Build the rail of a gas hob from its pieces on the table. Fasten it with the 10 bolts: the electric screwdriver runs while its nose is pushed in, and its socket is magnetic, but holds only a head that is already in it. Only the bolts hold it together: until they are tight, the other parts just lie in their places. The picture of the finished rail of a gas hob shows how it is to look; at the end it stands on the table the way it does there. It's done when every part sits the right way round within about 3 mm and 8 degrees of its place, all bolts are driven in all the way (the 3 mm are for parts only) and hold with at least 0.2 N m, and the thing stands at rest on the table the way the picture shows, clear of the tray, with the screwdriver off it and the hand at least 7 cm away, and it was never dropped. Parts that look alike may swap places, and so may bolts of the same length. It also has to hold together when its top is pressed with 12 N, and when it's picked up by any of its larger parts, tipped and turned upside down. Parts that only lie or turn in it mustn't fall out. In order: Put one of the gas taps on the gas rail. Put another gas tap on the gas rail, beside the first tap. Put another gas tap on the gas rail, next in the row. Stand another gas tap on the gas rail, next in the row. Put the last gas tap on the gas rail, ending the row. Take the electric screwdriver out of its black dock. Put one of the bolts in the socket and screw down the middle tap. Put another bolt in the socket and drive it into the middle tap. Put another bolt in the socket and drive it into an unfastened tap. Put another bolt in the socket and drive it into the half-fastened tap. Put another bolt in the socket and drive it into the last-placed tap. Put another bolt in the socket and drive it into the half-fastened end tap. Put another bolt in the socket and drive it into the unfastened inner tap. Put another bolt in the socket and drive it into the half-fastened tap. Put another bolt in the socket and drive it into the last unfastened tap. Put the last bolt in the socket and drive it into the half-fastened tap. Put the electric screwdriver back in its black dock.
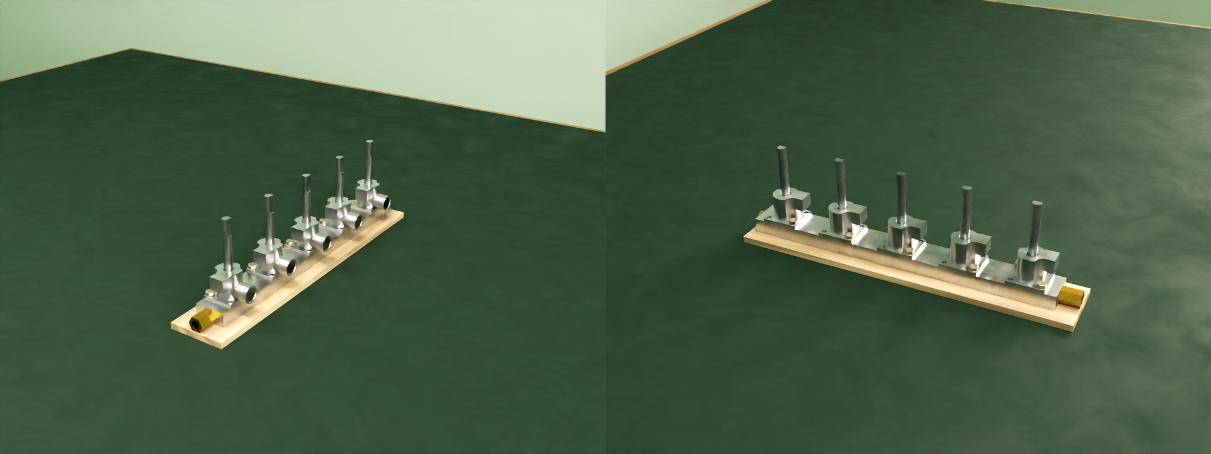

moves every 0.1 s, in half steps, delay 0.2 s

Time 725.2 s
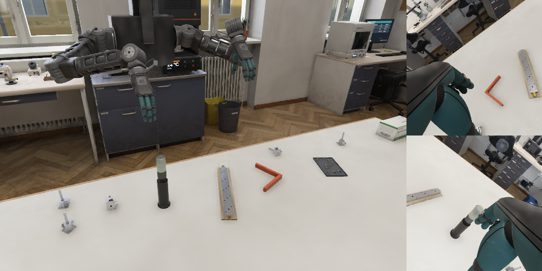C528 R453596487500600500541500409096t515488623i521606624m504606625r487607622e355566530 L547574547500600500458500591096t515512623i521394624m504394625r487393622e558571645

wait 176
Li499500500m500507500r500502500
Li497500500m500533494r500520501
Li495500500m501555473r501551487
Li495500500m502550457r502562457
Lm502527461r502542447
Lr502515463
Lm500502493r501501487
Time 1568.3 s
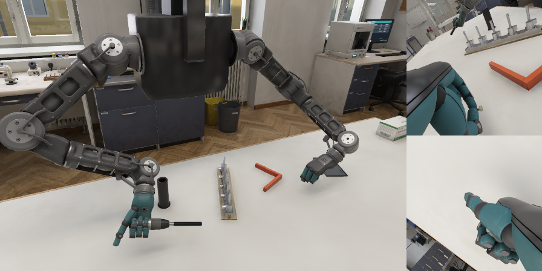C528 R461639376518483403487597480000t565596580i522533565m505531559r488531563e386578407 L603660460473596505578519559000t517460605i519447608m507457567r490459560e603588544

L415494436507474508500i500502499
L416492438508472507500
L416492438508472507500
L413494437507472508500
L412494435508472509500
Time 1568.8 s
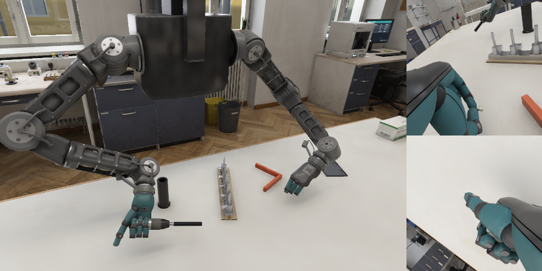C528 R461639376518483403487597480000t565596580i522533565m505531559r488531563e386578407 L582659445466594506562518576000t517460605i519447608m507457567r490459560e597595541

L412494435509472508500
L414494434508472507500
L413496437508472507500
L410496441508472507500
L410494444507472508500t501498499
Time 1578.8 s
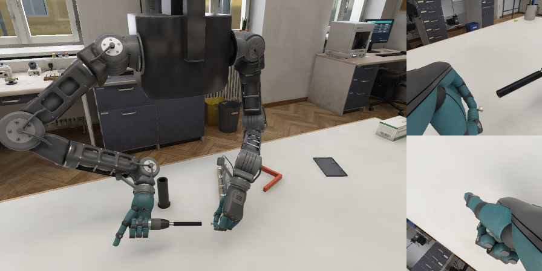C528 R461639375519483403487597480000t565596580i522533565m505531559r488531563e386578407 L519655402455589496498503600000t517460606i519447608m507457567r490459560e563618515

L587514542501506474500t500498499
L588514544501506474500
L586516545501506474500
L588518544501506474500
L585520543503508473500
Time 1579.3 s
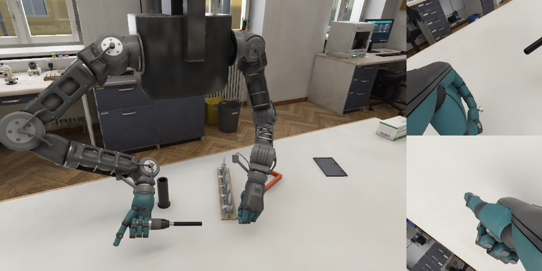C528 R461639375519483403487597480000t565596580i522533565m505531559r488531563e386578407 L541658412475597498503502600000t517460606i519447608m507457567r490459560e577613525

L581518541501506474500
L569518536501504478500
L555524531501504481500
L538528522501504486500
L523528512
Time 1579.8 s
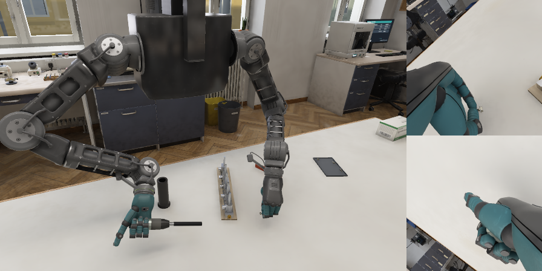C528 R461639376519483403487597480000t565596580i522533565m505531559r488531563e386578407 L563665424498600500509500600000t517460606i519447608m507457567r490459560e587605534

L512524505501500497500
L504520502
L498516501
L498512501
hold
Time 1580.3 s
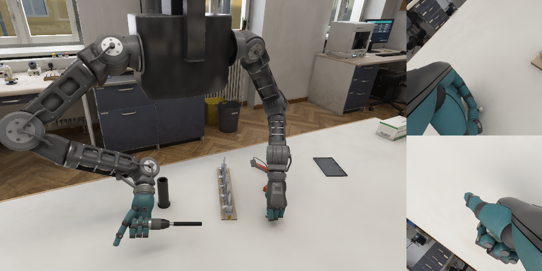C528 R461639376518483403487597480000t565596580i522533565m505531559r488531563e386578407 L565670425500600500509500600000t517460606i519447608m507457567r490459560e587605535

L500504500
hold
hold
hold
Li501503498
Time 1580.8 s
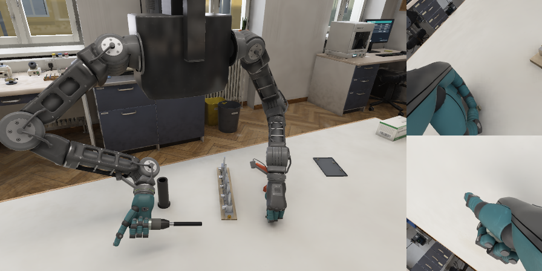C528 R461639376518483403487597480000t565596580i522533565m505531559r488531563e386578407 L565671425500600500509500600000t517460605i519446608m507457567r490459560e587605535

hold
Lt500499500i500502499
Lt500499500i500501500
Lt500502500i499498500
Lt500504500i499496500
Lt500507500i499492500m500500501r500500501
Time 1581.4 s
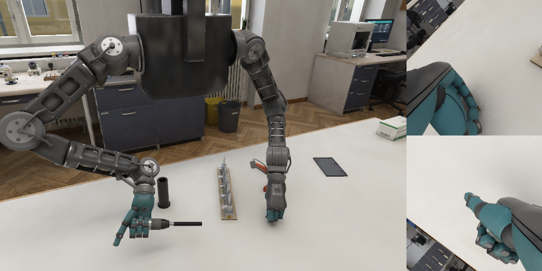C528 R461639376518483403487597480000t565596580i522533565m505531559r488531563e386578407 L565671425500600500509500600000t517460606i519446608m507457567r490459560e587605535

Lt500505501m500500502r500501503
Lm500500505r500501504
Lt501501501r500501504
L499498498i500500499m499500504r500500503
L499492498
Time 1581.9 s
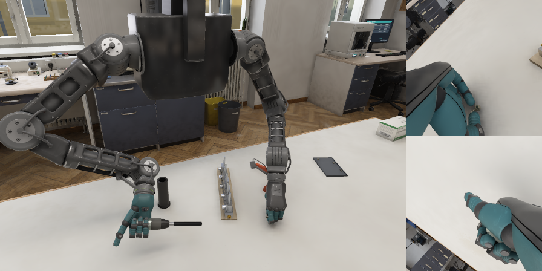C528 R461639376518483403487597480000t565596580i522533565m505531559r488531563e386578407 L565671425500600501509499600004t517467606i518438608m507457572r490460565e587605535

L503486498t500499499i500502499
L516480500t500497499i500503499m500500499r500500499
L522478499m500500497r500500497
L522482499
L517488497m500500497r500500497
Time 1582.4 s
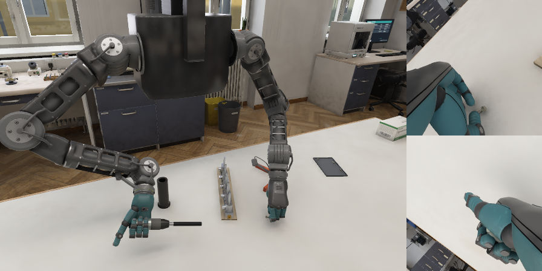C528 R461639376518483403487597480000t565596580i522533565m505531559r488531563e386578407 L568667425500600500509500600001t518465606i518440607m506457572r490460564e590603536

Li500501500m500499498r500499498
L504498500m500499498r500499498
Li500501500
L500500500t500501501i500500501m500500502r500500502
Lm500500503r500501505
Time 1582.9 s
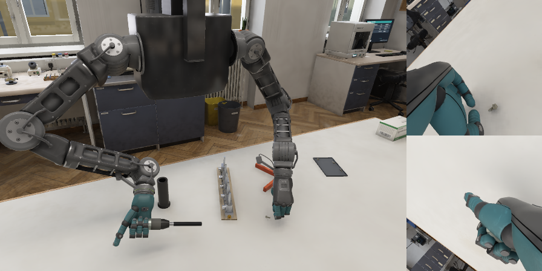C528 R461639376518483403487597480000t565596580i522533565m505531559r488531563e386578407 L570665425500600500509500600000t518464606i518442607m506456568r490459561e591602536

hold
Lm500500502
Lm500500502
Lm500500502
Lm500500502
hold
Lm500500501
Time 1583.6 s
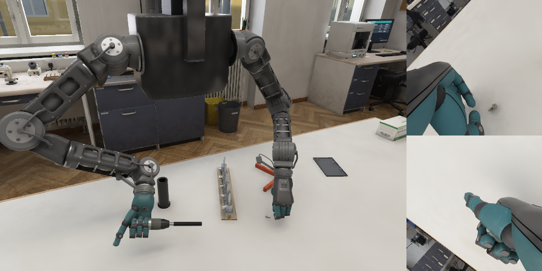C528 R461639376518483403487597480000t565596580i522533565m505531559r488531563e386578407 L570665424500600500509500600001t518465607i518441608m506457574r490460566e591602536

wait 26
L500500500500502500500
L499500498500508500500
L499500498500512500500
L500500500500508500500
hold
L498500501
hold
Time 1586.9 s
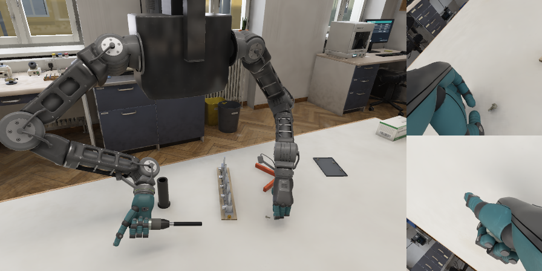C528 R461639375518483403487597480000t565596580i522533565m505531559r488531563e386578407 L570665424500600500515500599001t518465607i518441608m506457574r490460566e594601535

hold
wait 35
L497502499
L493504500
L487508501
L479516503
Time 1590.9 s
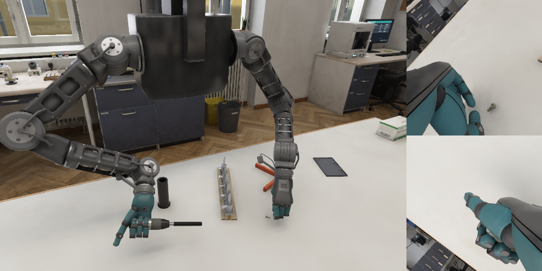C528 R461639376518483403487597480000t565596580i522533565m505531559r488531563e386578407 L569666424500600500515500599001t518465607i518441608m506457574r490460566e593601535

L477522504499502498500
L485522502
L493520500500500500500
L499514498
L500510500
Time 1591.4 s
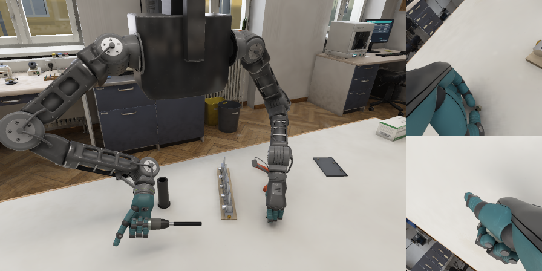C528 R461639376518483403487597480000t565596580i522533565m505531559r488531563e386578407 L565671425501600500516500599001t518465607i518441608m506457574r490460566e590604535

hold
L501506502i500500501
Lt500496500i500504501
hold
Lt500496500i500504501
Lt500497500i501504500
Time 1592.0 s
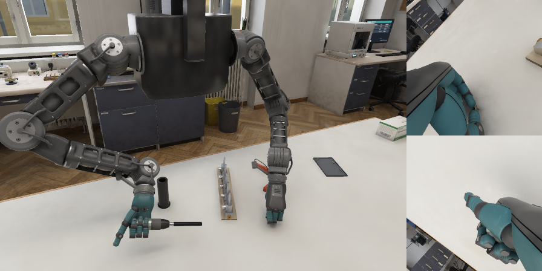C528 R461639375518483403487597480000t565596580i522533565m505531559r488531563e386578407 L565671424500600499516501599000t518462606i519444608m506457574r490460566e590604534

Lt500497500i501504500
Lt501498498i501504498
Lm500500498r500500498
Lt501496497i501506497m500500497
Lt500495498m500500497r500500497
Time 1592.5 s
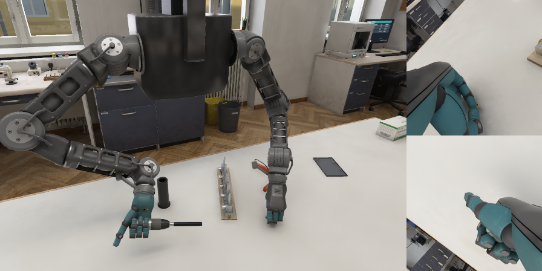C528 R461639375518483403487597480000t565596580i522533565m505531559r488531563e386578407 L565671424500600499516500599000t518461606i519446607m506456574r490460565e590604534

L500504504t500494498m500500497
L500500504t500494497i500506497m500500497r500500497
L500492504t500493497i500507497m500500497r500500497
L499482503t501494497m500500497
L500474500t501496498i501505497m500500497r500499497
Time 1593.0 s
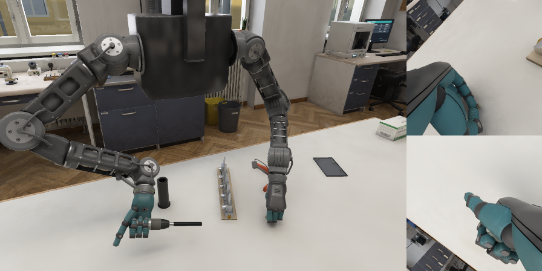C528 R461639376518483403487597480000t565596580i522533565m505531559r488531563e386578407 L565670425501600500516500599000t517460606i519447608m506456568r490460560e590604534

L500468500t501497498i501504497m500500497
L498472501i501503498r500499498
Lt501498499m500499498r500499499
Lt500498499m500499500
Lr500499500
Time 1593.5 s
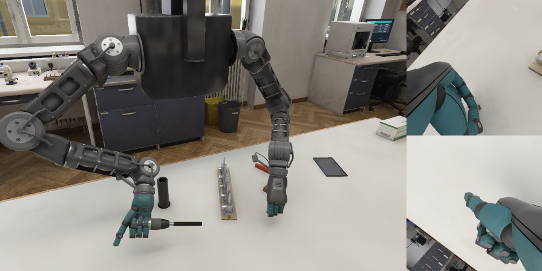C528 R461639376518483403487597480000t565596580i522533565m505531559r488531563e386578407 L565664425501600500516500599000t518460606i519447608m506456564r490458558e591602535

Li500502499m500500502r500500501
hold
Lm500501502r500501502
Lt500499499
hold
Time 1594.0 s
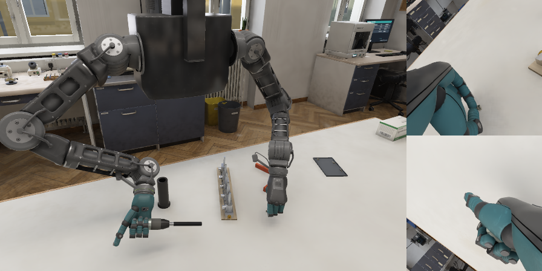C528 R461639376518483403487597480000t565596580i522533565m505531559r488531563e386578407 L565665425501600500516500599000t518460606i519447608m506456566r490458559e591602535

Lm500500501
hold
hold
Lr500500501
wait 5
Lt501498500
hold
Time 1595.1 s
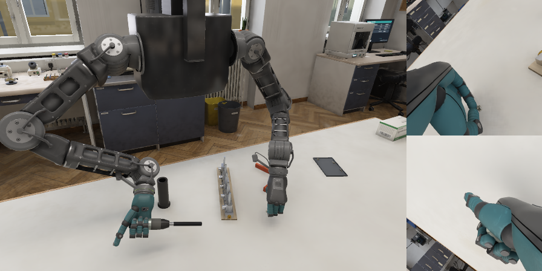C528 R461639376518483403487597480000t565596580i522533565m505531559r488531563e386578407 L565665425501600500516500599000t517461606i519447608m506456567r490459561e591602535

hold
hold
hold
hold
hold
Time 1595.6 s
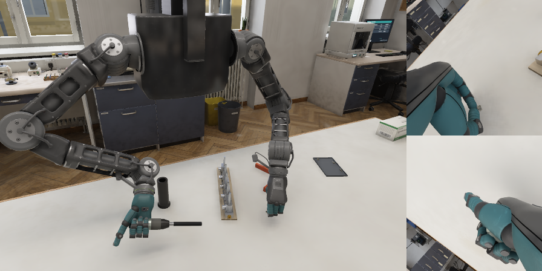C528 R461639376518483403487597480000t565596580i522533565m505531559r488531563e386578407 L565665425501600500516500599000t518460607i519447608m506456567r490459561e591602535

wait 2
L499498498
L493496495499500503500
L483496491499498505500
L473496485501496509500
L462494478501496513500
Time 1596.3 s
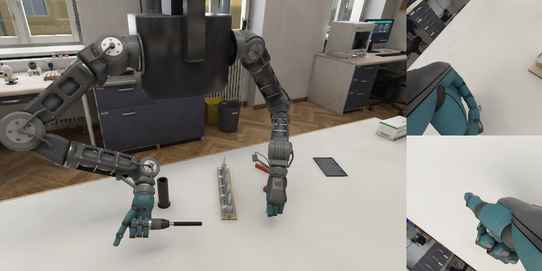C528 R461639376518483403487597480000t565596580i522533565m505531559r488531563e386578407 L563664424499600500515501599000t518461607i519447608m506456567r490459561e591603535

L451486471499494519500
L438480464500492523500
L426480460501492525500
L417482456500490528500
L416484454499490531500
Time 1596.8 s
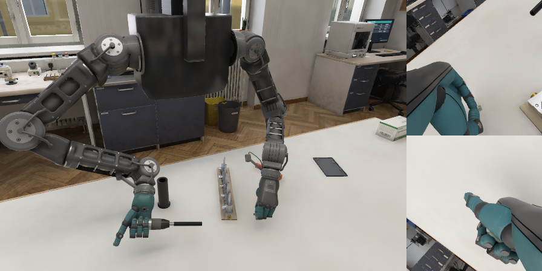C528 R461639376518483403487597480000t565596580i522533565m505531559r488531563e386578407 L546660415478598499508502600000t518461607i519447608m506456567r490459561e583609528

L417486456499490531500
L419486456500490528500
L421486460500492523500
L432488466499494519500
L444488470499494514500
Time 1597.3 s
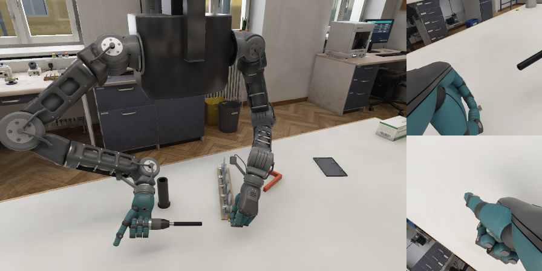C528 R461639375518483403487597480000t565596580i522533565m505531559r488531563e386578407 L522656403455589497499503600000t518461607i519447608m506456567r490459561e569616518

L457490478500496512500
L466494485500498507500
L479496491
L487498498
hold
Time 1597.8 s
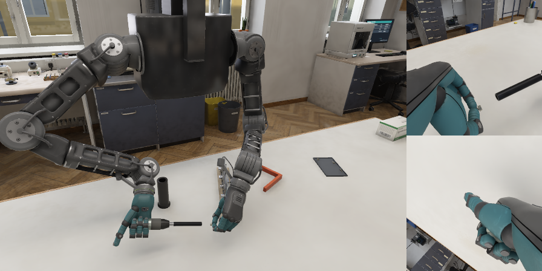C528 R461639376518483403487597480000t565596580i522533565m505531559r488531563e386578407 L513654399449586495496503600000t518461607i519447608m506456567r490459561e561618513

hold
hold
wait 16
Li500502498
hold
hold
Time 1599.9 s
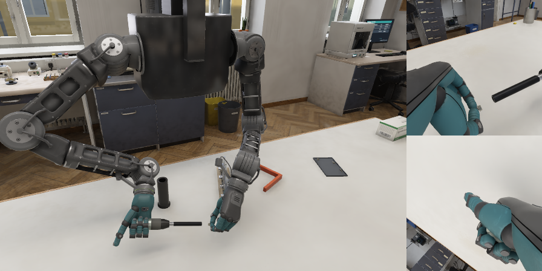C528 R461639376518483403487597480000t565596580i522533565m505531559r488531563e386578407 L513654399449586495496503600000t518460607i519447608m506456567r490459561e561618513

Lt500499499
hold
hold
hold
hold
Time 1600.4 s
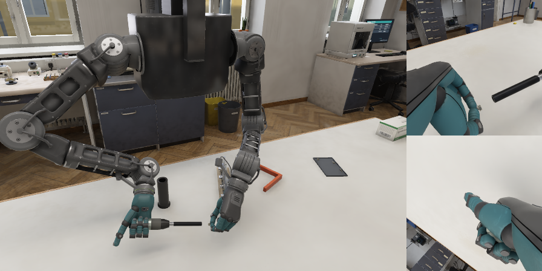C528 R461639376518483403487597480000t565596580i522533565m505531559r488531563e386578407 L513654399449586495496503600000t518461606i519447607m506456567r490459561e561618513

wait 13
L499500498
L499498498505500501500
L497498499511502503500
L496498498519502505500e518496467
L496498498526504506500e530492452
L497496495532504507500
L497496495534504506500e522490441
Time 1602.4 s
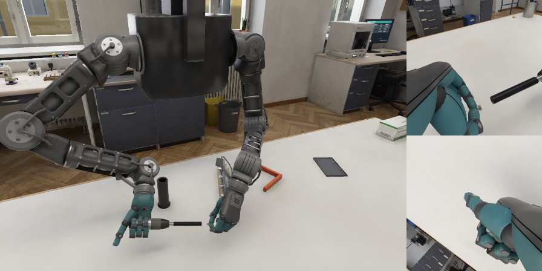C528 R461639376518483403487597480000t565596580i522533565m505531559r488531563e386578407 L512653399446583510498487599000t518461606i519447607m506456567r490459561e564618507

L495496496534506506500e529484439
L498496497534506506500
L496496498533504509500e516482444
L492496498533504509500e521480444
L496496498529504506500e522476446
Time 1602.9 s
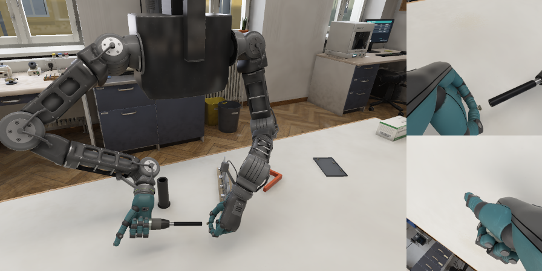C528 R461639375518483403487597480000t565596580i522533565m505531559r488531563e386578407 L510652399442574534503460592000t518461606i519447607m506456567r490459561e569614491

L497496495526504506500t499498499e519476452
L497498495518502503500
L494500497508502502500
L494500501
L496500500500500500500
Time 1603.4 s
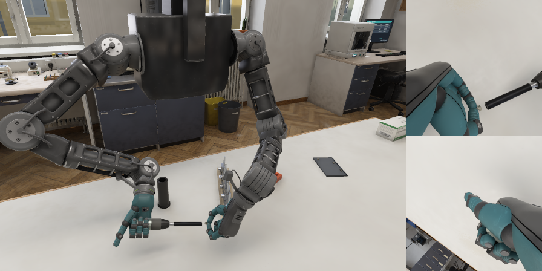C528 R461639375518483403487597480000t565596580i522533565m505531559r488531563e386578407 L509651399440563550508443582000t517461606i519447607m506456567r490459561e572610481

hold
hold
hold
Lt500499499
hold
hold
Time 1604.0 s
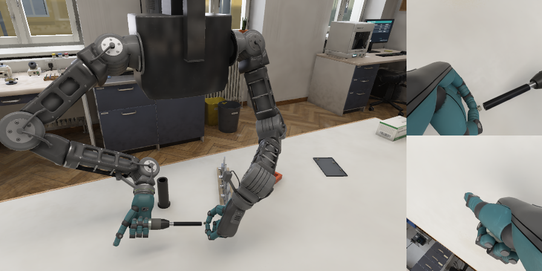C528 R461639376518483403487597480000t565596580i522533565m505531559r488531563e386578407 L509651399440563550508443582000t517461606i519447607m506456568r490459561e571610481

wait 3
Li500502499
hold
hold
Lt501498500
hold
hold
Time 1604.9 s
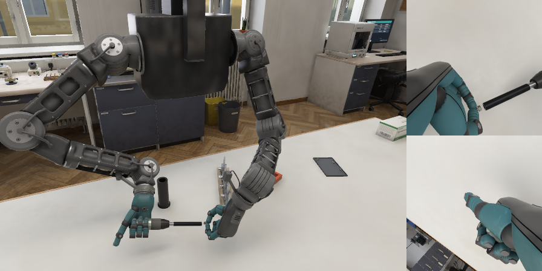C528 R461639376518483403487597480000t565596580i522533565m505531559r488531563e386578407 L509651399440563550508443582000t517461606i519447607m506456567r490459561e572610481

hold
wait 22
Lt500497499
L498498501497500499500t500497498i501503498m500500499r500500499
L498498501495500499500i501504498r500499498
L497500502490498499500t500497498m500499498
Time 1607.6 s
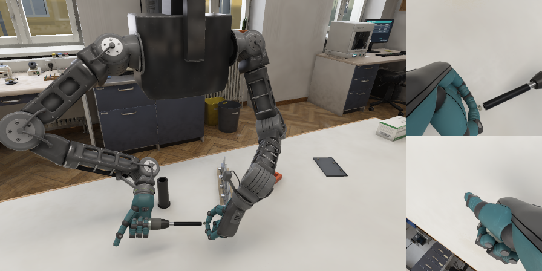C528 R461639376518483403487597480000t565596580i522533565m505531559r488531563e386578407 L509651399440563550508443582000t518460606i519447608m506456567r490459561e572610481

L496502500486498499500m500499498r500499498
L493500500486498499500
L495498499490500499500
L495498499495500499500
hold
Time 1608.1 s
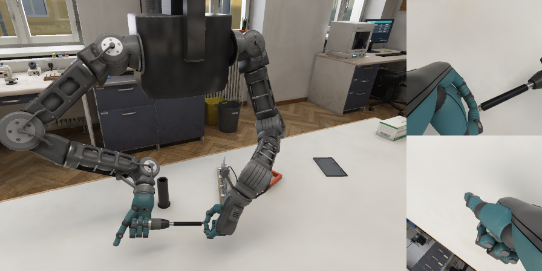C528 R461639376518483403487597480000t565596580i522533565m505531559r488531563e386578407 L507651399440568542506452587000t518461606i519447608m506455565r490457558e572611485

L497502499t501496498
L498506501
L498506501
L498504501
L499502498500500496500
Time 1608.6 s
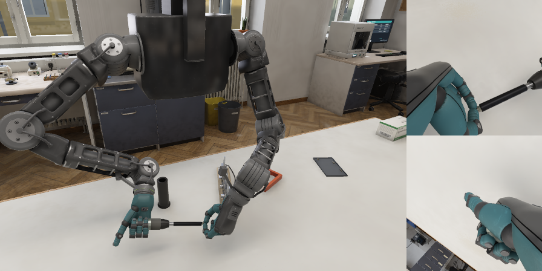C528 R461639375519483403487597480000t565596580i522533565m505531559r488531563e386578407 L507652399440569541506453588000t517461606i519447608m506455565r490457558e572611485

L499502498501500490500
L499498498503500482500
L500496500505498476500
L500492500503498473500
L498492501506500474500
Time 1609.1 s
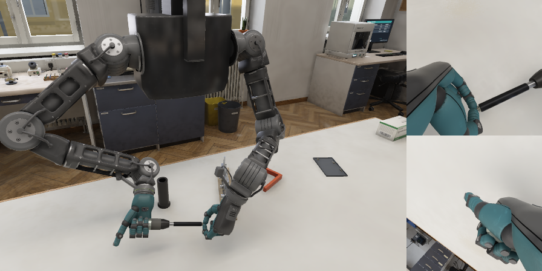C528 R461639376519483403487597480000t565596580i522533565m505531559r488531563e386578407 L507652399447574542501451587000t518461606i519447608m506455565r490457558e571610482

L497494499513502486500
L497496495520504498500
L497498495523504503500
L498500497521504504500
L499500498513502502500
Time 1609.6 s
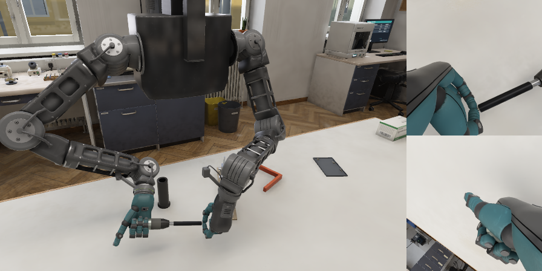C528 R461639375518483403487597480000t565596580i522533565m505531559r488531563e386578407 L507651399458574553496440580000t518461606i519447608m506455565r490457558e568607474

hold
hold
hold
hold
hold
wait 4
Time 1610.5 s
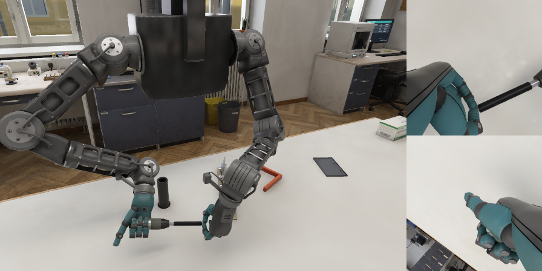C528 R461639376518483403487597480000t565596580i522533565m505531559r488531563e386578407 L507651399458570557497436577000t518461606i519447608m506455565r490458558e567607472

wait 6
Lt501497498i500503498
Lt501498499i500502499m500500501r500501501
L503500501m500501502
L507500500r500501502
L515502503t500499499i500501499m500501503r500500502
L525504504r500500502
L528504505m500500502r500500502
L523504503m500500502r500501502
L513502502
